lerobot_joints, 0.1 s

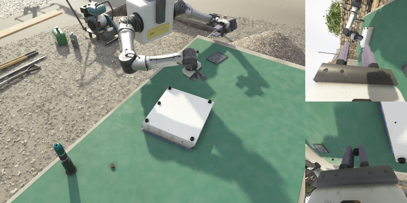R joints 82 38 -72 85 98 -86 47, 598 -171 126, 0 37 -93, -1 -93 -37, 17. L joints 32 61 -23 117 147 -55 26, 426 217 215, 0 -100 0, 0 0 -100, 36. Torso joints 157. Base. Camera 1185 -962 878, -55 45 -70, 64 77 -1
{"right_j1.pos": 82.3, "right_j2.pos": 38.0, "right_j3.pos": -72.5, "right_j4.pos": 85.2, "right_j5.pos": 97.7, "right_j6.pos": -86.2, "right_j7.pos": 47.3, "right_grip.pos": 18, "left_j1.pos": 31.8, "left_j2.pos": 60.9, "left_j3.pos": -23.1, "left_j4.pos": 117.5, "left_j5.pos": 146.9, "left_j6.pos": -55.0, "left_j7.pos": 26.4, "left_grip.pos": 39, "t1.pos": 156.6, "forward.pos": 0.0, "left.pos": 0.0, "turn_left.pos": 0.0}

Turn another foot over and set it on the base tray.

{"right_j1.pos": 84.7, "right_j2.pos": 36.2, "right_j3.pos": -76.4, "right_j4.pos": 79.1, "right_j5.pos": 93.3, "right_j6.pos": -90.8, "right_j7.pos": 43.5, "right_grip.pos": 0, "left_j1.pos": 31.6, "left_j2.pos": 60.8, "left_j3.pos": -23.1, "left_j4.pos": 117.4, "left_j5.pos": 146.9, "left_j6.pos": -55.0, "left_j7.pos": 26.2, "left_grip.pos": 39, "t1.pos": 157.8, "forward.pos": 0.0, "left.pos": 0.0, "turn_left.pos": 0.0}
